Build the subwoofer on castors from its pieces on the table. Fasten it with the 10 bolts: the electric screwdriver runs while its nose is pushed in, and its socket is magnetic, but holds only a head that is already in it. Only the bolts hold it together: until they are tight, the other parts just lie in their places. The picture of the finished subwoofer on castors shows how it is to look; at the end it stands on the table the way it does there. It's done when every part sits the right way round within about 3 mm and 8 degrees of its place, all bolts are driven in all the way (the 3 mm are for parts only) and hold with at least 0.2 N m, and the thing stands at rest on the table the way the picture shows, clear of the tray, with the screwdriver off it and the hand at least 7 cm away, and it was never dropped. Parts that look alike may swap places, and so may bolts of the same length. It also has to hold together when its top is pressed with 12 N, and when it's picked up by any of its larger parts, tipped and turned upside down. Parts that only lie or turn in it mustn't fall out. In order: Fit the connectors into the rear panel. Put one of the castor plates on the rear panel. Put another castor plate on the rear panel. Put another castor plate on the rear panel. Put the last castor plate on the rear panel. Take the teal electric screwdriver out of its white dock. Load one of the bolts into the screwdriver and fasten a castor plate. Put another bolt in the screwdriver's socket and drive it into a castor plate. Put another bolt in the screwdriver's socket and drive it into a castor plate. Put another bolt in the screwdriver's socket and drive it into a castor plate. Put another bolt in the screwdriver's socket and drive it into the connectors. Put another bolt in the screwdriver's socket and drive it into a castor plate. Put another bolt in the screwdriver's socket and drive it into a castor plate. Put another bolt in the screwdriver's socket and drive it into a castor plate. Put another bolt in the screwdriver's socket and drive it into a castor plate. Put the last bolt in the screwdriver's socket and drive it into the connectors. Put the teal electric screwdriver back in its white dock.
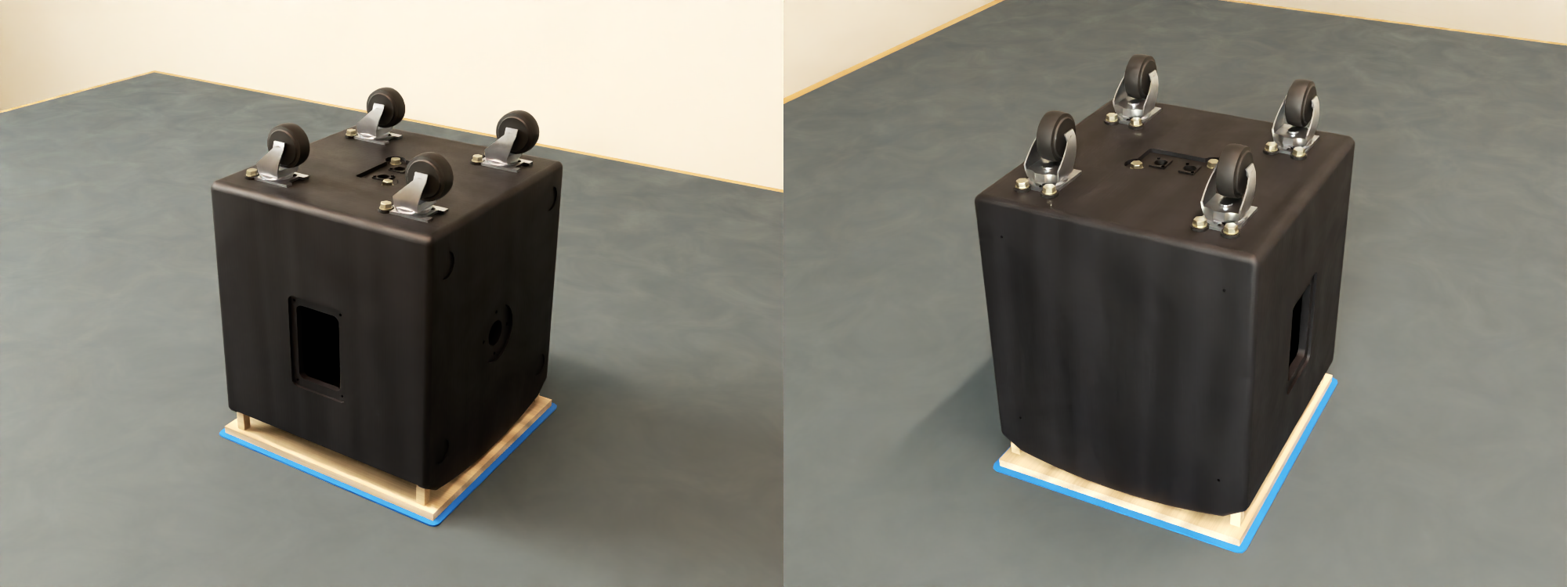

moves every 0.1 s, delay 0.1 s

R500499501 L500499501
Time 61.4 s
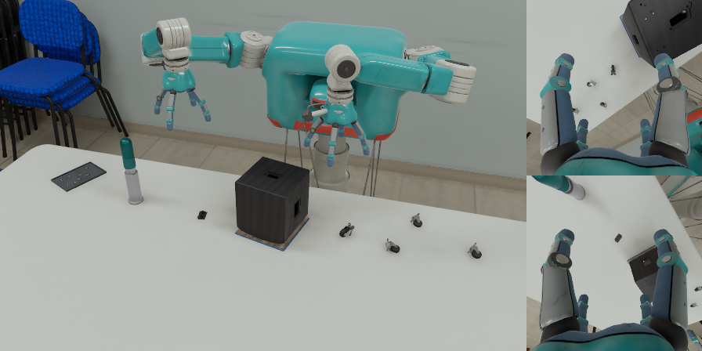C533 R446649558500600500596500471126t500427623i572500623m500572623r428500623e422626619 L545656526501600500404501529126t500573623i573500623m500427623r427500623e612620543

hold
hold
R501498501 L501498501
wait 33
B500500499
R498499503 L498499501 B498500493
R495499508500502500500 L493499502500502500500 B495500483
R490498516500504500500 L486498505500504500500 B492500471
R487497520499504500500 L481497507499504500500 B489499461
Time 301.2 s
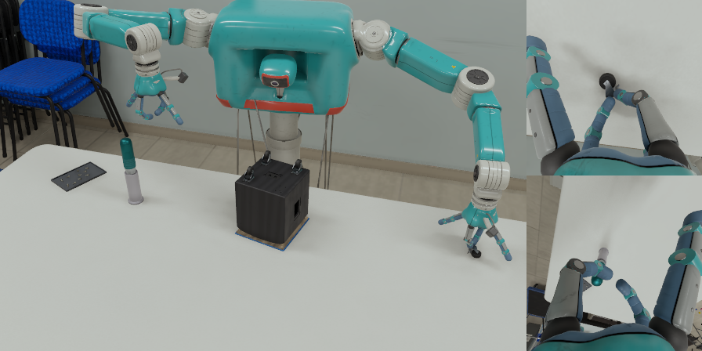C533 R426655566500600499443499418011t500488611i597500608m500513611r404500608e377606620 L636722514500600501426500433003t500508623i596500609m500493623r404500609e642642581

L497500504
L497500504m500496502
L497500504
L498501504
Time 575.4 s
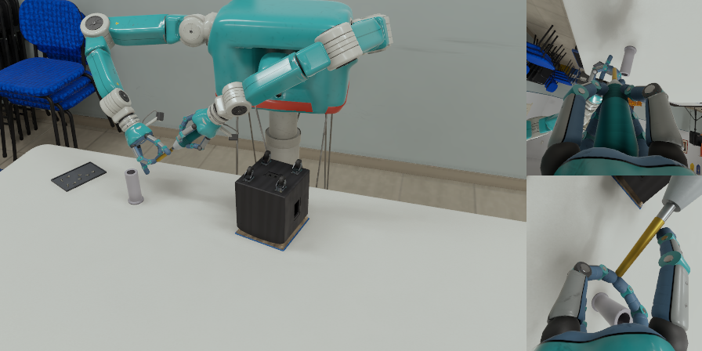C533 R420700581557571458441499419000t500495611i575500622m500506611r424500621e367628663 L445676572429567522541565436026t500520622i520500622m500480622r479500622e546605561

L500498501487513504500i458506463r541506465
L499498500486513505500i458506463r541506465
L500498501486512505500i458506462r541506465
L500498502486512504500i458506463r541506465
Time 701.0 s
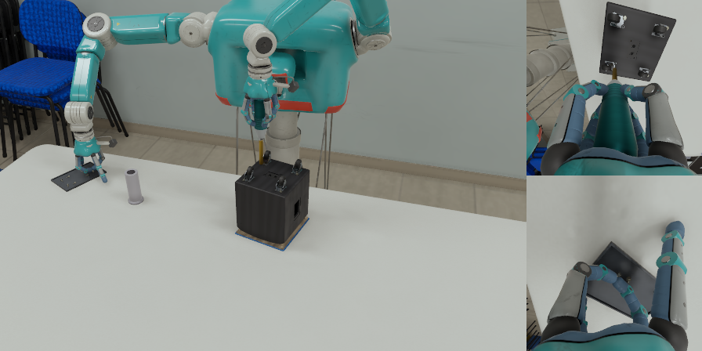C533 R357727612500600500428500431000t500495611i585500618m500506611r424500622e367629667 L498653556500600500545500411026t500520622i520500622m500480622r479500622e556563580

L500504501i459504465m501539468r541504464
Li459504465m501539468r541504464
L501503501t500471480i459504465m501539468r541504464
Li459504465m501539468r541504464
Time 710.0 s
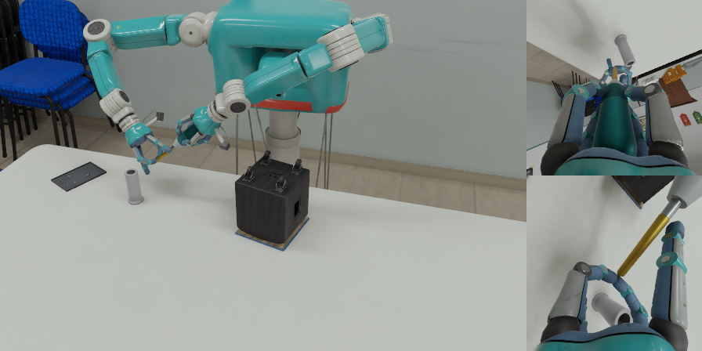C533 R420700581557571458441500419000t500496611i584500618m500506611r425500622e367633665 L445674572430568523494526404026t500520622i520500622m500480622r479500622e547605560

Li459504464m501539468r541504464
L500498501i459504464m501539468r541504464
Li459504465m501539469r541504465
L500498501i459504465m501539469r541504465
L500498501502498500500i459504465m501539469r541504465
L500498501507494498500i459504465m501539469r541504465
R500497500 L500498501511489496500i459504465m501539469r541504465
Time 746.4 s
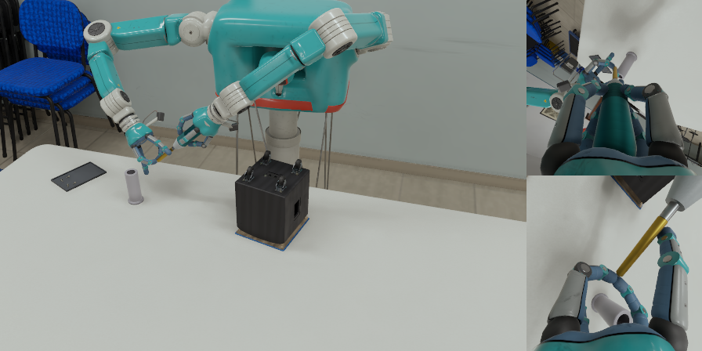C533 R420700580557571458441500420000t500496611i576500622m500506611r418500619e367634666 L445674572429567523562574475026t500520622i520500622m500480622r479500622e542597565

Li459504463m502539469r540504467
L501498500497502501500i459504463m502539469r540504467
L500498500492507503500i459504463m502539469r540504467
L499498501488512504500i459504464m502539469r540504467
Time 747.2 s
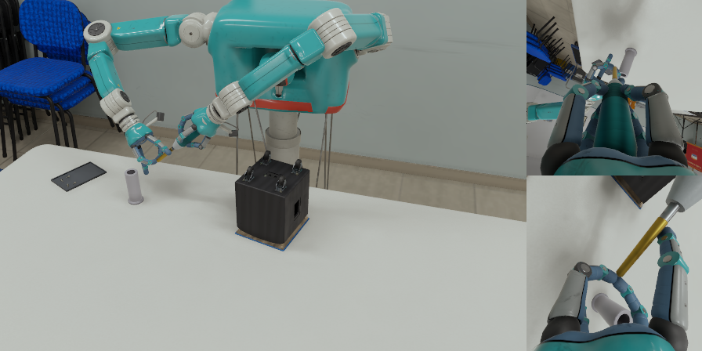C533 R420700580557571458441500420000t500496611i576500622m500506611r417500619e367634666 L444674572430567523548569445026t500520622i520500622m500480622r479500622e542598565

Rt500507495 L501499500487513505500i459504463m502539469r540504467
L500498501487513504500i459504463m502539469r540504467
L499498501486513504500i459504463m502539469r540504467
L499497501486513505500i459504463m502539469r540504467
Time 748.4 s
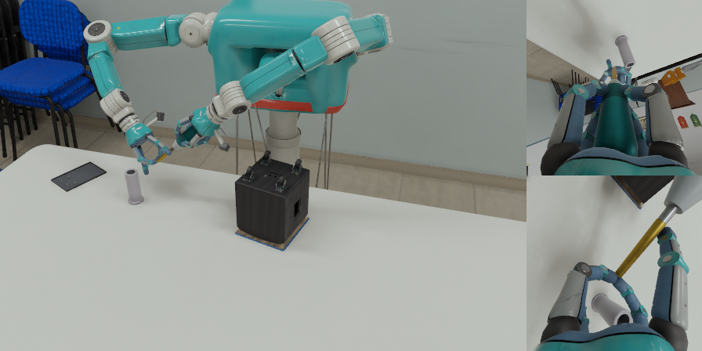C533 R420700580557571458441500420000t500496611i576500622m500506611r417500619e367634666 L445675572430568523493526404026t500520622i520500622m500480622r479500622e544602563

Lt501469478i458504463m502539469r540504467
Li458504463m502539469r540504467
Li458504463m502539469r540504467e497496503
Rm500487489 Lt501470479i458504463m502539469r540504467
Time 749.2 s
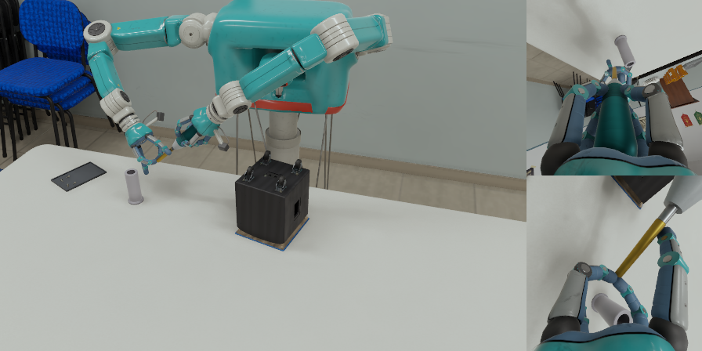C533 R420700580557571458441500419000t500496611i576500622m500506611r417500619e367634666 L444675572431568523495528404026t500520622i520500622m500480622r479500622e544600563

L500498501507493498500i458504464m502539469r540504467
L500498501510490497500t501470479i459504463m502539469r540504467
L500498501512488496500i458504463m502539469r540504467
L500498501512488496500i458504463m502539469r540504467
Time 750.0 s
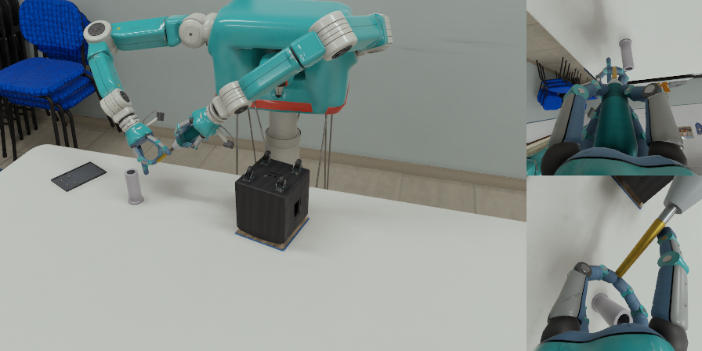C533 R420700580557571458441500419000t500496611i576500622m500506611r417500619e367634666 L444675572430568524515546413026t500520622i520500622m500480622r479500622e543599564

Li458504463m502539469r540504467
Li458504463m502539469r540504467
Li458504463m502539469r540504467
Li459504463m502539469r540504467
R501499500t500506495m500489491 Li459504463m502539469r540504467
Rt500502498m500495496r499500500 Li459504464m502539469r540504467
R500499501t500499500m500501500 Li459504463m502539469r540504467
Rt500498500m500502500 Li458504463m502539469r540504467
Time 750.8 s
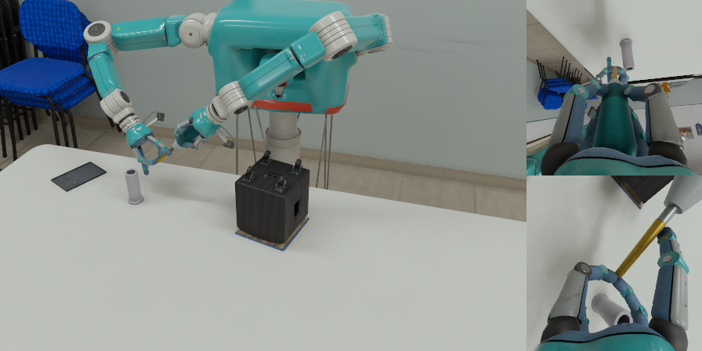C533 R420700580557571458441500419000t500495611i576500622m500506611r417500619e367635666 L444675572430568524515546413026t500520622i520500622m500480622r479500622e543600564

Rt500497500m500503500 Li458504464m502539469r540504467
Rt500496500m500504500r501500501 Li459504464m502539469r540504467
Rt500494500i508500495m500506500r495500497 Li458504464m502539469r540504467
Ri512500493r492500494 Li458504464m502539469r540504467
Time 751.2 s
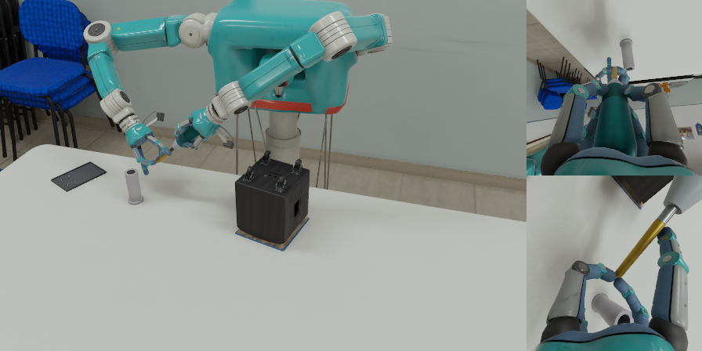C533 R420700580557571458441500420005t500492611i576500622m500510611r417500619e367635666 L444675572430568524515546413026t500520622i520500622m500480622r479500622e543600564

Ri513500492m500502500r491500493 Li458504463m502539469r540504467
Ri513500491r495500496 Li458504463m502539469r540504467
Rr495500496 Li458504463m502539469r540504467
R499499501i506500495r496500497 Li458504463m502539469r540504467
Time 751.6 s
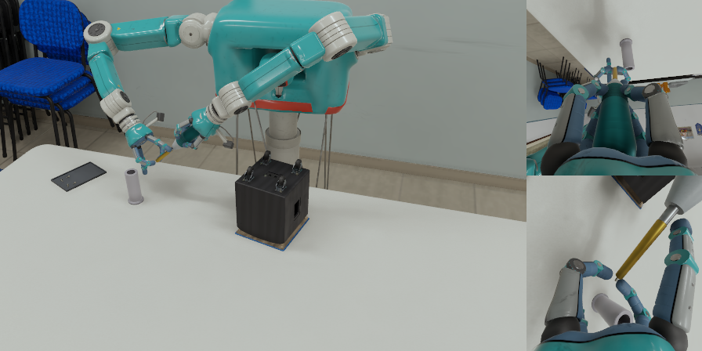C533 R420700580557571458441500420011t500488611i591500612m500513611r411500615e367634666 L444675572430568524515546413026t500520622i520500622m500480622r479500622e543600564

R498500501r497500498 Li458504463m502539469r540504467
R497501502i502500498r497500497 Li458504463m502539469r540504467
R496502503r496500497 Li458504463m502539469r540504467
R496502503r495500496 Li458504463m502539469r540504467
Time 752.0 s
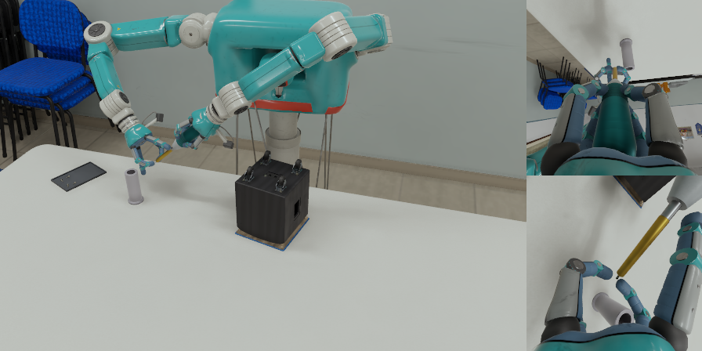C533 R419701581557571458441500420011t500488611i596500609m500513611r409500613e367635666 L444675572430568524515546413026t500520622i520500622m500480622r479500622e543600564

R496502502 Li458504463m502539469r540504467
Rr498500498 Li458504463m502539469r540504467
R499499501 Li458504463m502539469r540504467
Rr499500499 Li458504463m502539469r540504467
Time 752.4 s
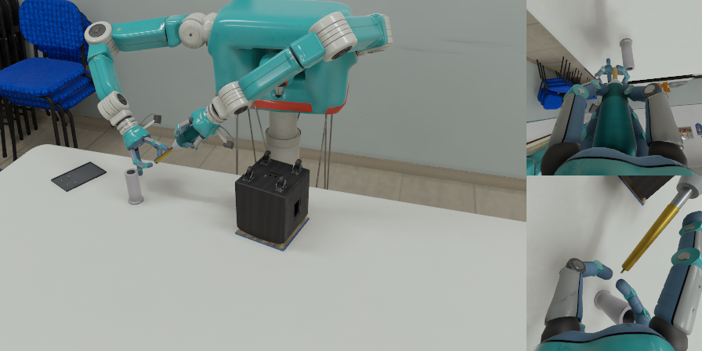C533 R417702581557571458441500420011t500488611i596500608m500513611r405500609e368635667 L444675572430568524515546413026t500520622i520500622m500480622r479500622e543600564

Li458504463m502539469r540504467
Li458504463m502539469r540504467
Li458504463m502539469r540504467
Li458504463m502539469r540504467
Li458504463m502539469r540504467
Li458504463m502539469r540504467
Li458504463m502539469r540504467
Li458504463m502539469r540504467
Li458504463m502539469r540504467
Li458504463m502539469r540504467
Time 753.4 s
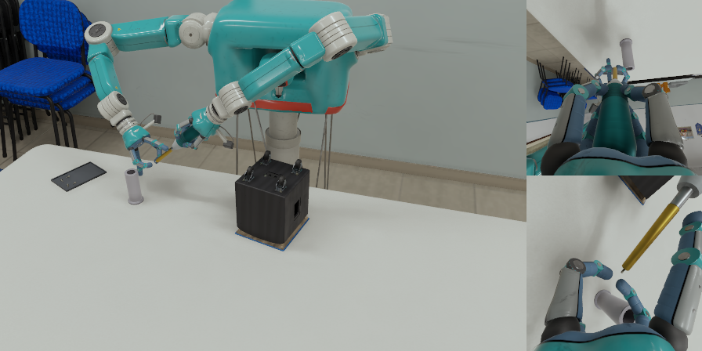C533 R417702581557571458441500420011t500488611i596500608m500513611r405500610e368635667 L444675572430568524515546413026t500520622i520500622m500480622r479500622e543600564

Li458504463m502539469r540504467
Li458504463m502539469r540504467
Li458504463m502539469r540504467
Li458504463m502539469r540504467
Li458504463m502539469r540504467
Li458504463m502539469r540504467
Li458504463m502539469r540504467
Li458504463m502539469r540504467
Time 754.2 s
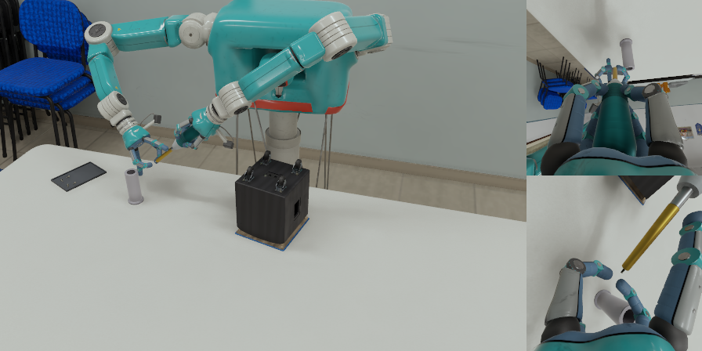C533 R417702581557571458441500420011t500488611i596500608m500513611r405500610e368635667 L444675572430568524515546413026t500520622i520500622m500480622r479500622e543600564

Li458504463m502539469r540504467
R498498502503503499500 L502495500i458504463m502539469r540504467
R495498504506507497500 L505492499i458504463m502539469r540504467
R491498508512513495500 L511487497i458504463m502539469r540504467
R487498512518519493500 L516482495i458504463m502539469r540504467
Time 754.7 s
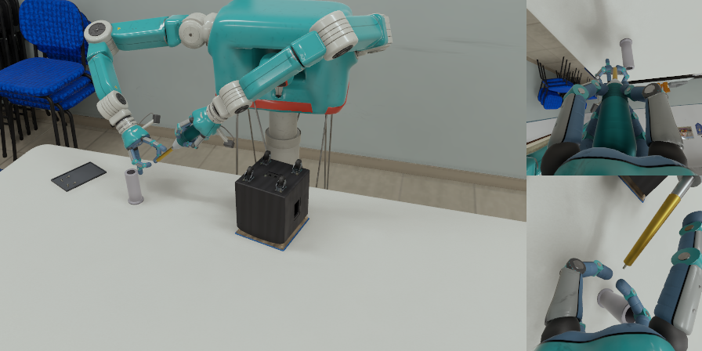C533 R416703582556572459435507424011t500488611i596500608m500513611r405500610e367632667 L446673572430568524515546413026t500520622i520500622m500480622r479500622e545597563

R484497515521524491500 L520478494i458504463m502539469r540504467
R482498517522527491500 L522476493499500499500i458504463m502539469r540504467
R481499517522528491500 L523474491498500497500i458504463m502539469r540504467
R481499516522529491500 L523474488497501495500i458504463m502539469r540504467
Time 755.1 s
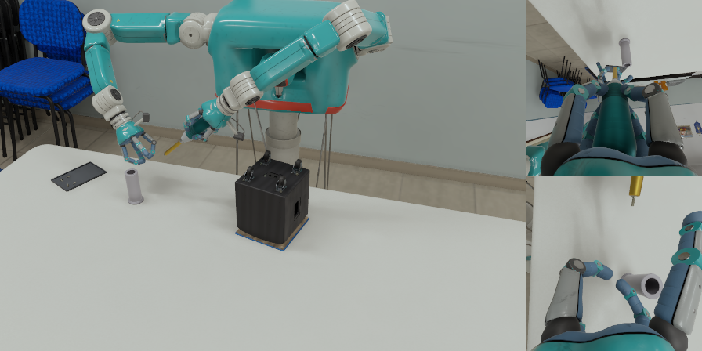C533 R407702590550578463415539465011t500488611i596500608m500513611r405500610e367622669 L456663568431569522516545412026t500520622i520500622m500480622r479500622e554588563

R481498515521530492500 L523474484496502492500i458504463m502539469r540504467
R481498515521529493500 L524474481495502490500i458504463m502539469r540504467
R482498516520530493500 L523473480495501489500i458504463m502539469r540504467
R482497517519531493500 L523473480495501489500t501469478i458504463m502539469r540504467
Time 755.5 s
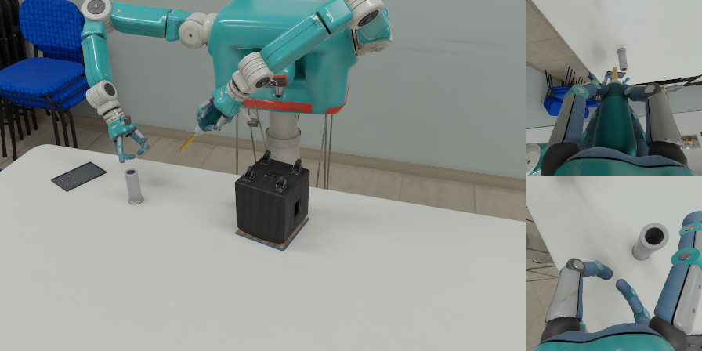C533 R400703595545583467415551513011t500488611i596500608m500513611r405500610e368613670 L465655561440578520519537409026t500520622i520500622m500480622r479500622e558576569

R482497517519531493500 L523474481495502488500i458504463m503539469r540504467
R481499517519531494500 L523474481494502488500t501470479i458504463m503539469r540504467
R481499517518532494500 L523476480494502488500i458504463m503539469r540504467
R482498516517533495500 L525478479495503489500i458504463m503539469r540504467
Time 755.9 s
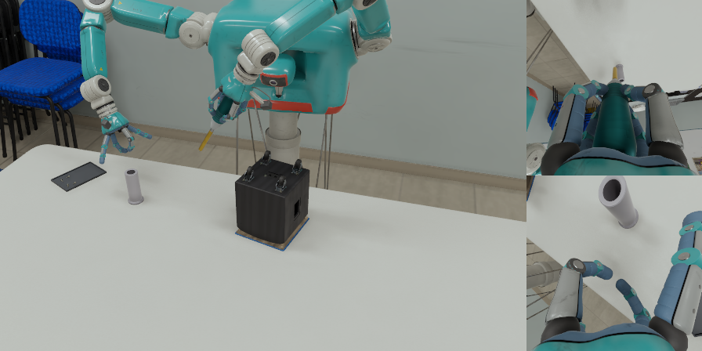C533 R391703602538588472438547563011t500488611i596500608m500513611r405500610e370605670 L475645552456589514522526406026t500520622i520500622m500480622r479500622e559568575

R481499514516533495500 L527482478495503489500t501469478i458504463m503539469r540504467
R480500513516533496500 L527485477495502488500i458504463m503539469r540504467
R479502509516533496500 L526490477495502488500t501470479i458504463m503539469r540504467
R479505503515534496500 L526494477495502488500i458503463m503539469r540504467
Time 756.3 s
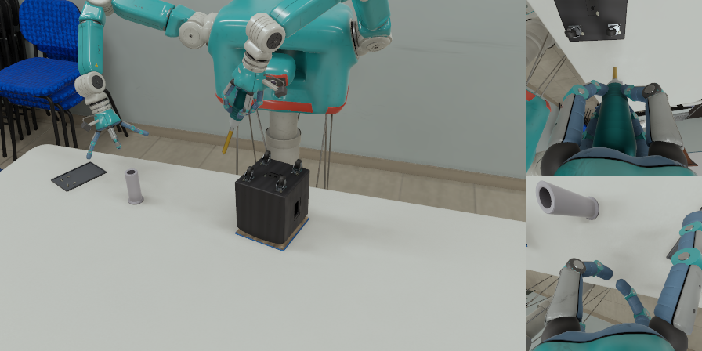C533 R383703608531592477481530593011t500488611i596500608m500513611r405500610e371601670 L487638542472596509523516404026t500520622i520500622m500480622r479500622e559566576

R478507499514534497500 L528497476495502488500i458503463m503539469r540504467
R478507498513534498500 L529498475495503488500t501469478i458503463m503539469r540504467e503505492
R478507497513535499500 L527497477496502489500i458503463m503539469r540504467
R478507498513536499500 L524496480497502491500i458503463m503539469r540504467e504507491
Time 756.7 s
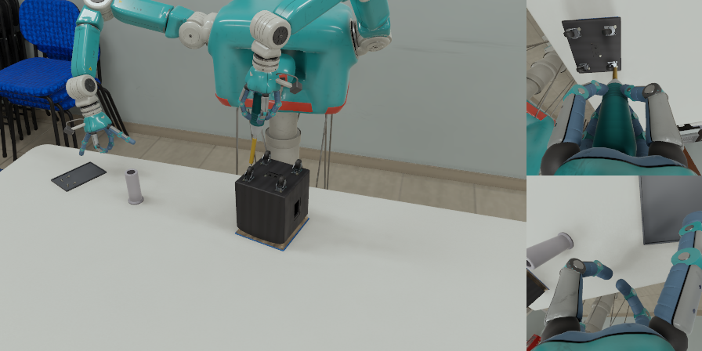C533 R373707607525595482531510594011t500488611i596500608m500513611r405500610e369608670 L500638531490599503521505402026t500520622i520500622m500480622r479500622e560567574

R477507498511536499500 L517497485497502493500t501470479i458503463m503539469r540504467
R477506498510535500500 L512497490498501495500i458503463m503539469r540504467
R477506499510535500500 L507497496i458503463m503539469r540504467
R477507499510536500500 L502497499t501469478i458503463m503539469r540504467
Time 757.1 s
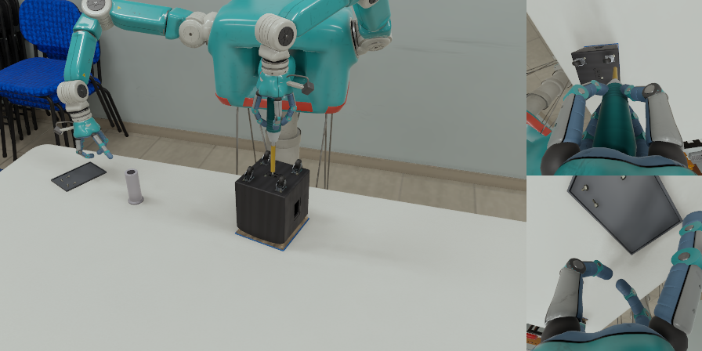C533 R362710606517598487575496566011t500488611i596500608m500513611r405500610e368615669 L507638525500600500519500402026t500520622i520500622m500480622r479500622e560569572

R477507499509537501500 Li458503462m503539469r540504467
R478508498508537502500 Li458503463m503539469r540504467
R478508498508536502500e498513490 Lt501470479i458503463m503539469r540504467
R478508497507536503500 Li458503463m503539469r540504467e501500499
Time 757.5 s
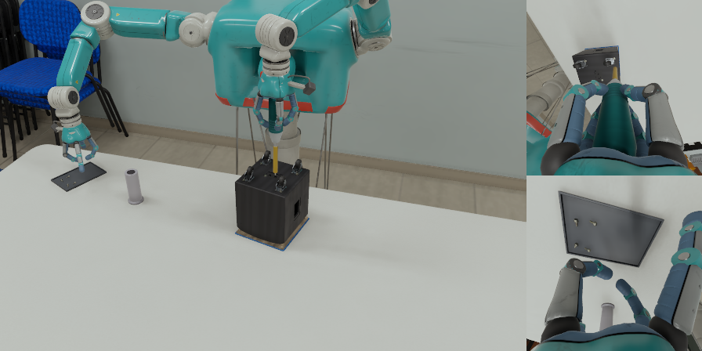C533 R352715605510599492598491515011t500488611i596500608m500513611r405500610e367622665 L507638524500600500519500402026t500520622i520500622m500480622r479500622e560569572

R477508497506537504500 Lt501469478i458503462m503539469r540504467
R479509498505536503500 Li458503462m503539469r540504467
R480507497504532504500 Li458503463m503539469r540504467
R485510499503525503500 Lt501470479i458503463m503539469r540504467
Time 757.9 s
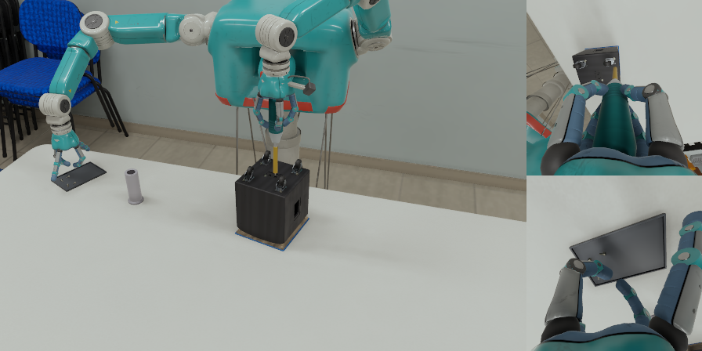C533 R342719604503600498592497462011t500488611i596500608m500513611r405500610e367628661 L507638524500600500519500402026t500520622i520500622m500480622r479500622e561569572

R491509500502515502500 Li458503463m503539469r540504467
R496507501501507501500 Lt501469478i458503462m503539469r540504467
Li458503462m503539469r540504467
Li458503463m503539469r540504467
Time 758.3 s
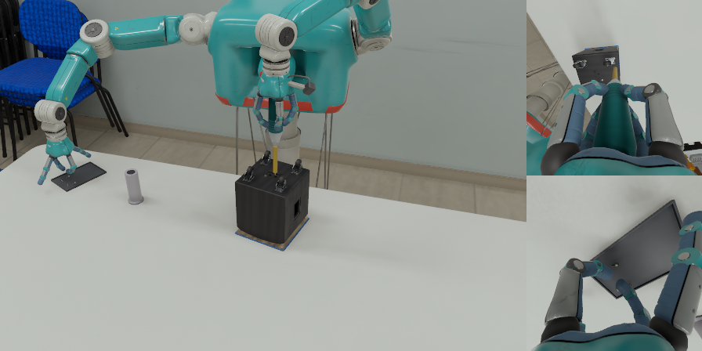C533 R339723604500600500583500444011t500488611i596500608m500513611r405500610e367632659 L507638524500600500519500402026t500520622i520500622m500480622r479500622e561569572

R501498500 Lt501470479i458503463m503539469r540504467
Li458503463m503539469r540504467
Lt501469478i458503462m503539469r540504467
Li458503462m503539469r540504467
Li458503463m503539469r540504467
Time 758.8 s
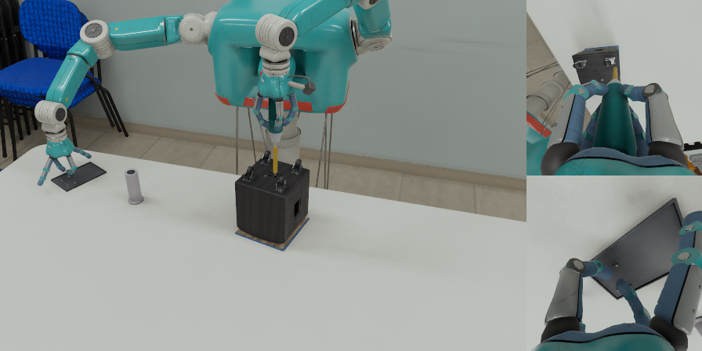C533 R339723603500600500583500444011t500488611i596500608m500513611r405500610e367632659 L507638524500600500519500402026t500520622i520500622m500480622r479500622e561569572

Lt501470479i458503463m503539469r540504467
R500499501 Li458503463m503539469r540504467
Lt501469478i458503462m503539469r540504467
Li458503462m503539469r540504467
Li458503463m503539469r540504467
Lt501470479i458503463m503539469r540504467
Li458503463m503539469r540504467
Lt501469478i458503462m503539469r540504467
Li458503462m503539469r540504467
Li458503463m503539469r540504467
Lt501470479i458503463m503539469r540504467
Li458503463m503539469r540504467
L501499501t501469478i458503462m503539469r540504467
L501502502i458503462m503539469r540504467
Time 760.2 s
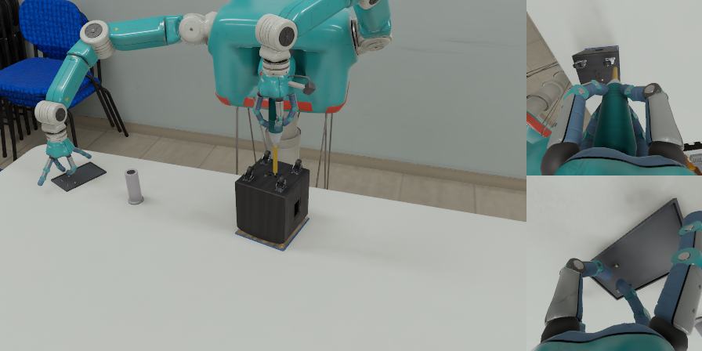C533 R339723603500600500583500444011t500488611i596500608m500513611r405500610e367632659 L507638524500600500519500402026t500520622i520500622m500480622r479500622e561569572

L501507502i458503463m503539469r540504467
L501511502t501470479i458503463m503539469r540504467
L501514502i458503463m503539469r540504467
L501515502t501469478i458503462m503539469r540504467
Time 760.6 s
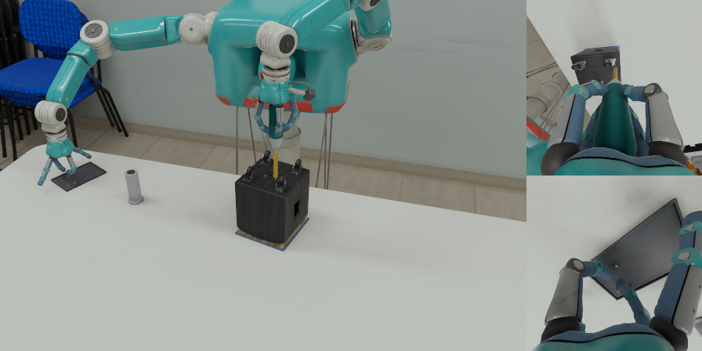C533 R339723603500600500583500444011t500488611i596500608m500513611r405500610e367632659 L508645525500600500520500402026t500520622i520500622m500480622r479500622e561571571

L500513502i458503462m503539469r540504467
L500508502i458503463m503539469r540504467
L500503501t501470479i458503463m503539469r540504467
Li458503463m503539469r540504467
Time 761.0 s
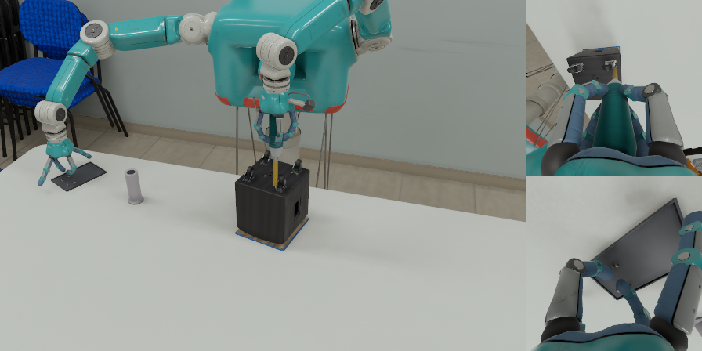C533 R339723603500600500583500444011t500488611i596500608m500513611r405500610e367632659 L508649525500600500519500402026t500520622i520500622m500480622r479500622e561572569

Lt501469478i458503462m503539469r540504467
Li458503462m503539469r540504467
Li458503463m503539469r540504467
Lt501470479i458503463m503539469r540504467
Li458503463m503539469r540504467
Lt501469478i458503462m503539469r540504467
Li458503462m503539469r540504467
Li458503463m503539469r540504467
Lt501470479i458503463m503539469r540504467
Li458503463m503539469r540504467
Li458503463m503539469r540504467
Li458503462m503539469r540504467
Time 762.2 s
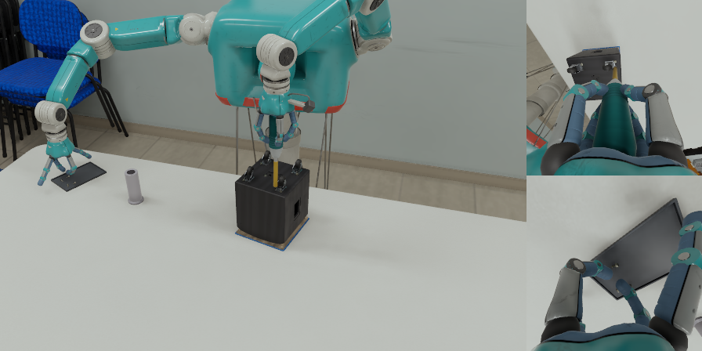C533 R339723603500600500583500444011t500488611i596500608m500513611r405500610e367632659 L508649525500600500519500402026t500520622i520500622m500480622r479500622e561572569

Li458503462m503539469r540504467
Li458503463m503539469r540504467
Li458503463m503539469r540504467
Li458503463m503539469r540504467
Li458503462m503539469r540504467
Li458503462m503539469r540504467
L501498500i458503463m503539469r540504467
L501499499i458503463m503539469r540504467
L501501499i458503463m503539469r540504467
L500502500i458503462m503539469r540504467
